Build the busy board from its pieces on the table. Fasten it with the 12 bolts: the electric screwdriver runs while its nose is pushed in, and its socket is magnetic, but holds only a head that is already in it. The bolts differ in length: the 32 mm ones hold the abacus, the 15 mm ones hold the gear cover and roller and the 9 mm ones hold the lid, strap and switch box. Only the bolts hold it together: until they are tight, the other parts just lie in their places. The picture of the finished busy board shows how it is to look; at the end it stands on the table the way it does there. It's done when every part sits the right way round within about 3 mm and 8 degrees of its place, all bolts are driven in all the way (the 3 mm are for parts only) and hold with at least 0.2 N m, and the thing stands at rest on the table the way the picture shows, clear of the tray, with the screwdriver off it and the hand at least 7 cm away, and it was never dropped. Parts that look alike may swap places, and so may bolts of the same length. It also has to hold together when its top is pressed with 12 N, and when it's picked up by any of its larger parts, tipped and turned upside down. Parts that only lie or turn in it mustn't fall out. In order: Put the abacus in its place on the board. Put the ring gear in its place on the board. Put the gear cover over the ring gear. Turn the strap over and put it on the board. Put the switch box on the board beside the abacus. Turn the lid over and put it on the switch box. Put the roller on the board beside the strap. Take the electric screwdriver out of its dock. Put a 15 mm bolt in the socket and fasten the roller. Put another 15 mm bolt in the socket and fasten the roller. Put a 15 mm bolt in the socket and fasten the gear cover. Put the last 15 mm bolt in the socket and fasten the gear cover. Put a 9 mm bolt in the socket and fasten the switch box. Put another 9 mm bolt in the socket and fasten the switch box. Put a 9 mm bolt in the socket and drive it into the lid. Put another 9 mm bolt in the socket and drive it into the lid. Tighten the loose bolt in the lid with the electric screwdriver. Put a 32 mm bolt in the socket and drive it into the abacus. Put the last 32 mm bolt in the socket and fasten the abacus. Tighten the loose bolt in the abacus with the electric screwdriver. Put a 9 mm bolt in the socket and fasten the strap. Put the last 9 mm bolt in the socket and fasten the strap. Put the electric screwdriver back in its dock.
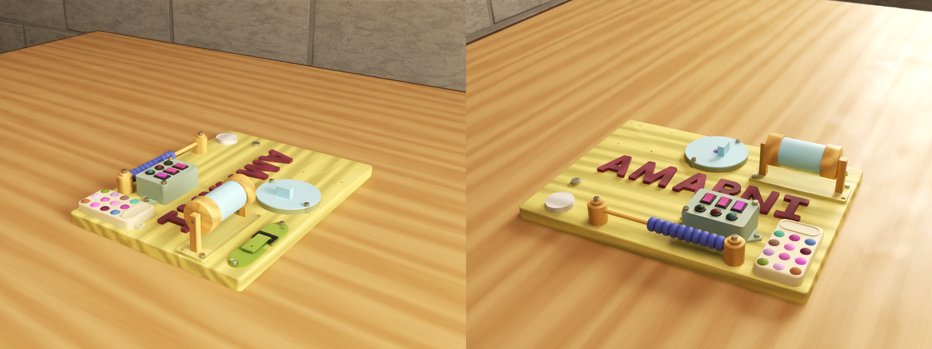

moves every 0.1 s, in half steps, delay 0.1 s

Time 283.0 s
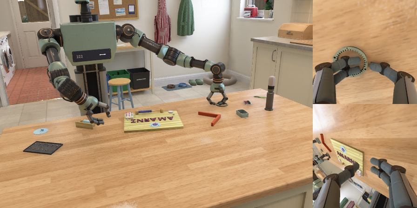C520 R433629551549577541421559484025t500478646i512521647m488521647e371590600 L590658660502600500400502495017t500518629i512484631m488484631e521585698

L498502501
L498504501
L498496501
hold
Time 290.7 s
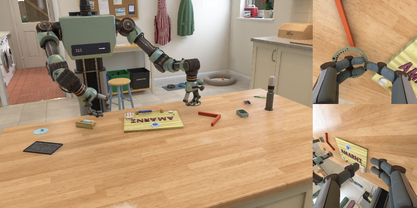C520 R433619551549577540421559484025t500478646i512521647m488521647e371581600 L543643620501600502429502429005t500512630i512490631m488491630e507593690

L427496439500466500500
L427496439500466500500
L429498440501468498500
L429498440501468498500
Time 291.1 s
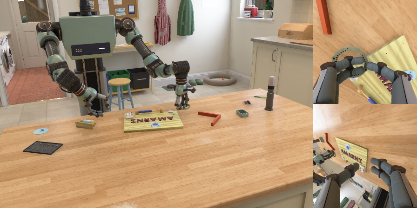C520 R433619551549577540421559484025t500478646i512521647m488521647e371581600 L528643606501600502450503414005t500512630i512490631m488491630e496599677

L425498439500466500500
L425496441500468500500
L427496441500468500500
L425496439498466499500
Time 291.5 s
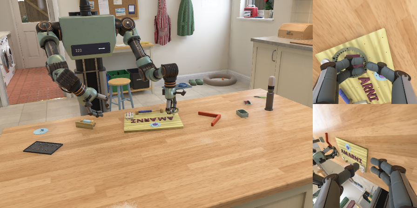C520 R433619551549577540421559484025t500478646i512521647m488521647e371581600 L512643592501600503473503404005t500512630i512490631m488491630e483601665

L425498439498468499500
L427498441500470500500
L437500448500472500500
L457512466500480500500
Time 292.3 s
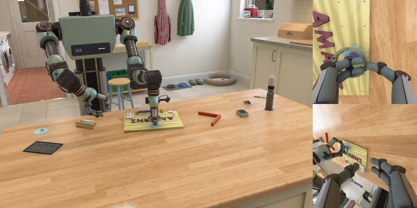C520 R433619551549577541421559484025t500478646i512521647m488521647e371581600 L492647575500600503503503400005t500512630i512490631m488491630e467597650

hold
hold
hold
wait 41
Lm500505498
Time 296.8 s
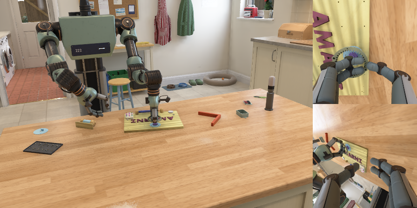C520 R433619551549577541421559484025t500478646i512521647m488521647e371581600 L492647575500600503503503400005t500512630i512490631m488491630e467598650

hold
hold
Lm500506497
hold
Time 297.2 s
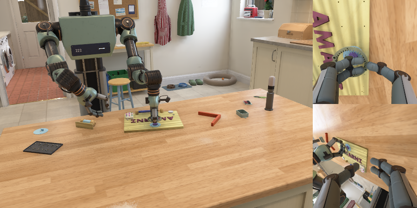C520 R433619551549577541421559484025t500478646i512521647m488521647e371581600 L492647575500600503503503400005t500512630i512490631m488491631e467598650

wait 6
L499506502500498500500
L501520502500496500500
L503526503
L503526505500498500500
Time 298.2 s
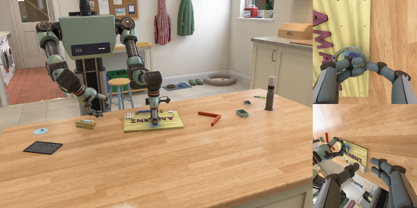C520 R433619551549577541421559484025t500478646i512521647m488521647e371581600 L493649575500600503504503400005t500512630i512490631m488491631e467598650

L501518504
L499506502
hold
hold
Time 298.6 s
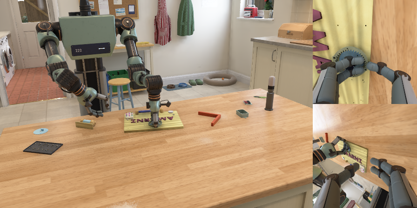C520 R433619551549577541421559484025t500478646i512521647m488521647e371581600 L493653575500600503505503400005t500512630i512490631m488491631e467598651

hold
Lt500493495m500506496
hold
hold
hold
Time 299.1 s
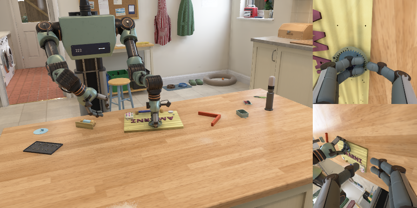C520 R433619551549577541421559484025t500478646i512521647m488521647e371581600 L493653575500600503505503400005t500512630i512490631m488491630e467598650

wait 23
Lt500493496
hold
hold
hold
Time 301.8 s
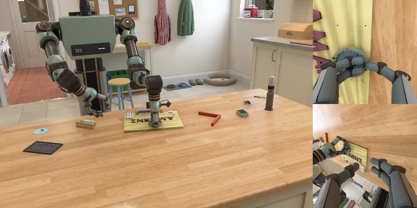C520 R433619551549577541421559484025t500478646i512521647m488521647e371581600 L493653575500600503505503400005t500513630i512490631m488491630e467598650

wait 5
Lt500492495m500506497
L499500502
L499502502
L499502502
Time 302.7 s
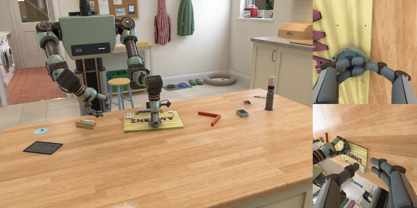C520 R433619551549577541421559484025t500478646i512521647m488521647e371581600 L493654575500600503505503400005t500513630i512490631m488491630e467598650

hold
L498500501
L498502501
L499502504
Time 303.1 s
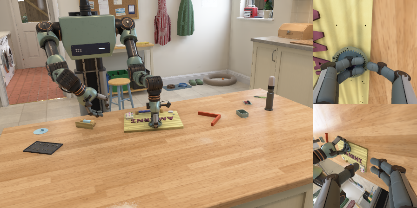C520 R433619551549577541421559484025t500478646i512521647m488521647e371581600 L493654575500600503505503400005t500513630i512490631m488491630e467598650

L499502504
L499504502
L499498502
hold
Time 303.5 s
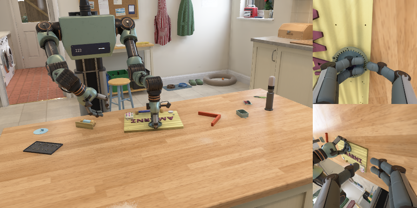C520 R433618551549577540421559484025t500478646i512521647m488521647e371581600 L493655575500600503505503400005t500513630i512490631m488491630e467598650

hold
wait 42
L499500504
hold
L498500506
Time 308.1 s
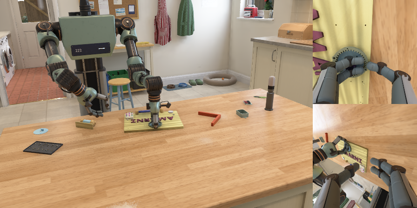C520 R433619551549577541421559484025t500478646i512521647m488521647e371581600 L493655575500600503505503400005t500513630i512490631m488491630e467598651

hold
hold
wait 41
Lt500494496i500505498m500505498
L497498503t500498498i500502499m500502499
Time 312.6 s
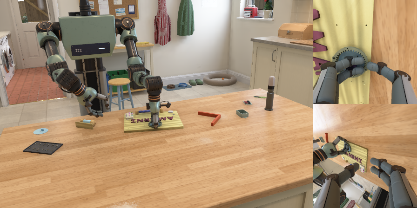C520 R433619551549577541421559484025t500478646i512521647m488521647e371581600 L493655576500600503505503400005t500513630i512491631m488491630e467598651

Lt500501500i500499500m500499500
Lt500502500i500498500m500498500
L499498502t500503500i500496500m500496500
hold
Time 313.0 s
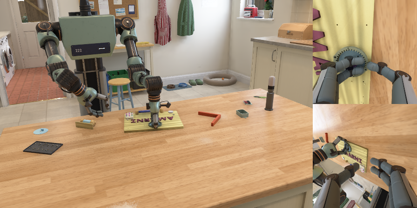C520 R433619551549577541421559484025t500478646i512521647m488521647e371581600 L493655576500600503505503400006t500514630i512490630m488491630e467598651

Lt500501500m500497500
hold
Li500498501
Li500498501m500498501
hold
Li500497501
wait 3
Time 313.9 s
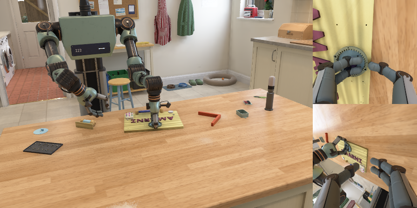C520 R433619551549577541421559484025t500478646i512521647m488521647e371581600 L493655576500600503505503400012t500516630i512486630m488487630e467598651

hold
hold
Li500498501
hold
hold
hold
hold
hold
hold
hold
hold
hold
hold
hold
hold
Li500497501
hold
Lm500498500
hold
hold
Li500498502m500499501
hold
Lm500500501
hold
hold
hold
hold
hold
Lm500501500
Li500498501
hold
hold
hold
hold
hold
hold
hold
hold
hold
hold
hold
hold
Lm500499500
hold
hold
hold
Lm500501500
hold
hold
hold
hold
Lm500499500
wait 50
Rt500499500i500501500m500501500
R487504503499502502500t500494500i500506500m500506500 L499488502
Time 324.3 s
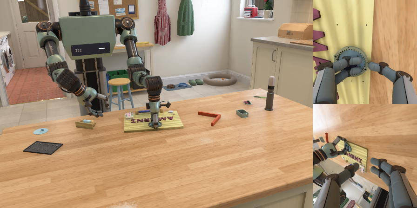C520 R433619551549577541421559484025t500478646i512521647m488521647e371581600 L493655576500600503505503400012t500516630i512486631m488487630e467598651

R473512501498504501500t500499500i500501500m500501500 L499472504
R454520500495508503500t500492500i500508500m500508500 L498464501i500499500
R436526499494510507500t500495500i500504500m500503500 L498464501i500501499
R423532500494512509500t500491500i500509500m500509500 L498474499t500499500
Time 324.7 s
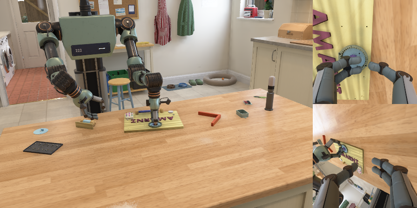C520 R425622550549579536419557486036t500473646i512526647m488526647e368586602 L493649576500600503505503400013t500516630i512485632m488486630e467598651

R418532503492512508500t500489500i500512500m500512500
R415532508491510510500 L499496502
R413530510491510510500 Li500501500
R412528512493508512500
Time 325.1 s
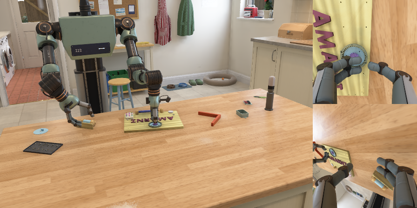C520 R407629551546584527414550490058t500462646i512537647m488537647e357596609 L493647576500600503505503400012t500515630i512486631m488486630e467598650

R411528516492506514500i500501500
R412524520490506514500
R415520523490504514500
R416516529490502516500
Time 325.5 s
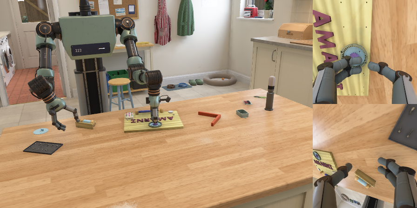C520 R388635554539590518409541491061t500461646i512538647m488538647e344604616 L493647576500600503505503400011t500515630i512486631m488486630e467598650

R415514533490502516500
R415512537491500518500
R417510540491496518500
R418508544490494520500
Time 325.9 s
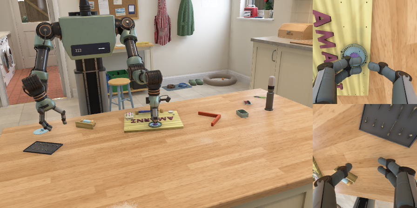C520 R369639561527596511405528489061t500461646i512538647m488538647e329608625 L493647576500600503505503400011t500515630i512486631m488486630e468598650

R417506546490492520500
R420502551490490520500
R423500554490488520500
R432498554490484520500
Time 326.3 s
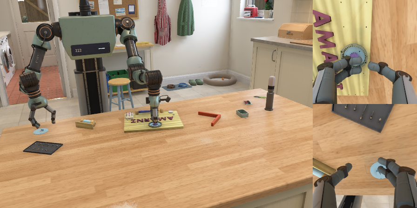C520 R351640571512599504403512481061t500461646i512538647m488538647e312608635 L493647576500600503505503400011t500515630i512486631m488486630e468598650

R438496554493484519500
R456504542496488514500
R479518523498494506500
R494518509499498502500
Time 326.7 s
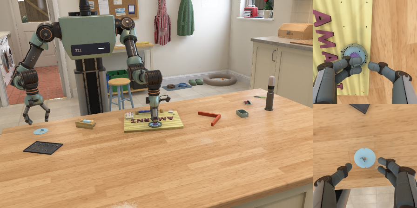C520 R339641581500600500404500471061t500461646i512538647m488538647e296603644 L493647576500600503505503400011t500515630i512486631m488486630e468598650

hold
hold
hold
hold
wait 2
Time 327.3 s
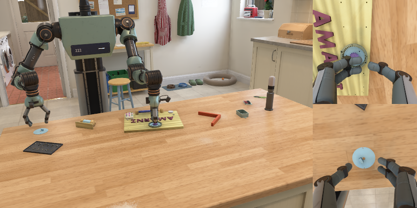C520 R339642581500600500404500471061t500461646i512538647m488538647e296603646 L493647576500600503505503400011t500515630i512486631m488486630e468598650

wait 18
R501502502
R503514505499498502500
R503524505
R503530503
R503530503500498500500
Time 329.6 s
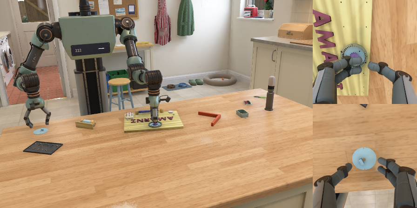C520 R339646581499600500405499470061t500461646i512538647m488538647e299605648 L493647576500600503505503400011t500515630i512486631m488486630e468598650

R501526502
R499516502
R501506502
R501500502
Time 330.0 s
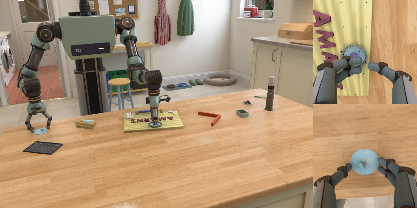C520 R340651582499600500405499469061t500461646i512538647m488538647e302607650 L493647576500600503505503400011t500515630i512486631m488486630e468598650

hold
hold
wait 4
R499502502
R499504502
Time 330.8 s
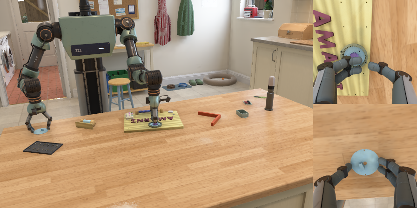C520 R340652582499600500405499469061t500461646i512538647m488538647e302607651 L493647576500600503505503400011t500515630i512486631m488486630e468598650

R499506502
R499506502
R499498502
hold
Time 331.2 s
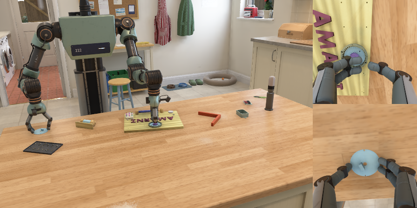C520 R340653582499600500405499469061t500461646i512539647m488539647e302607651 L493647576500600503505503400011t500515630i512486631m488486630e468598650

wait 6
Rt500501500i500499500m500499500
Rt500505499i500496499m500496499
Ri500496500
Rt500505499i500496500m500496500
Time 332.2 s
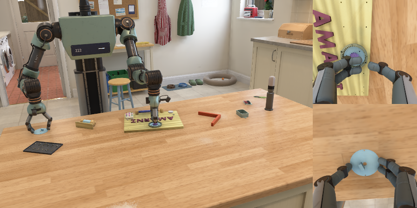C520 R340652582499600500405499469059t500462646i512538647m488538647e302607651 L493647576500600503505503400011t500515630i512486631m488486630e468598650

R501500502t500504500i500496500m500496500
Rt500504500
R499500502
hold
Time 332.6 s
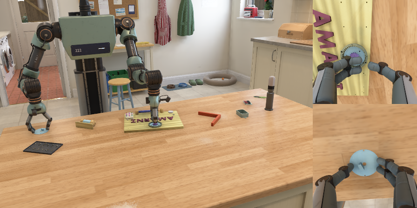C520 R340653582499600500405499469053t500465645i512535647m488535646e302607651 L493647576500600503505503400011t500515630i512486631m488486630e468598650

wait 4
R499498502
hold
hold
R501500502
hold
hold
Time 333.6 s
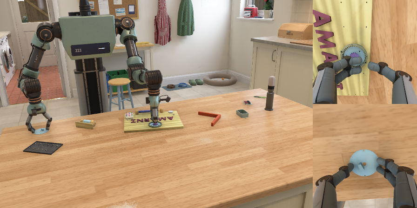C520 R340653582499600500405499469053t500466645i512535647m488535646e302607651 L493647576500600503505503400011t500515630i512486631m488486630e468598650

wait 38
R499492502 L497496497
R500474500 L492490485
R500462494500492500500 L482480473
R496458482500476500500 L474470458
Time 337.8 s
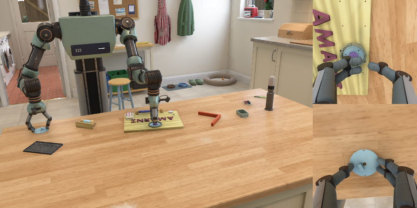C520 R340650582499600500405499469053t500465645i512535647m488535646e301607650 L492646574500600503505503400011t500515630i512486631m488486630e467597649

R492464469500460500500 L470468451
R491474456501448498500 L470468451
R489482449501440498500 L474470458
R489482449500436500500 L479476470
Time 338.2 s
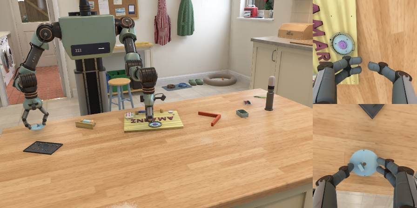C520 R339643575499600500417499445053t500465645i512535647m488535646e300604642 L486640564500600503505503400011t500515630i512486631m488486630e465589640

R491482450498434499500 L488486482
R493484450498434499500
R493486450500436500500 L499496502
R492486452500436500500
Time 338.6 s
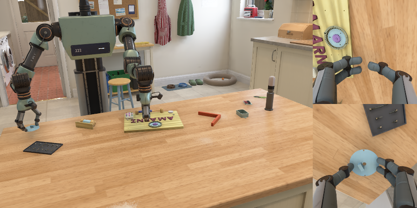C520 R337640563500600500453500412053t500465645i512535647m488535646e302602633 L483637559500600503505503400011t500515630i512486631m488486630e463584636

R490484452498434499500 L499498502
R490484452498436499500
R488484451500436500500
R490484452500436500500
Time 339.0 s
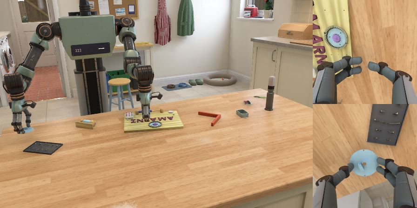C520 R335637552501600500499500400053t500465645i512535647m488535646e306600624 L483637559500600503505503400011t500515630i512486631m488486630e463584636

R492482452498436499500
R492482452498436499500
R490484452500436500500
R488484451500436500500
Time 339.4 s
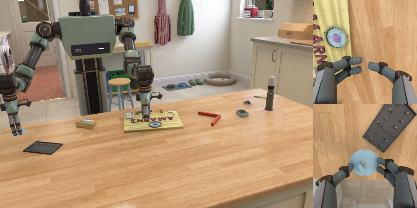C520 R333634541501600500546500411053t500465645i512535647m488535646e311597615 L483637559500600503505503400011t500515630i512486631m488486630e463584636

R488484451498434499500
R490484452498434499500
R492486454498440499500
R493488463498450501500
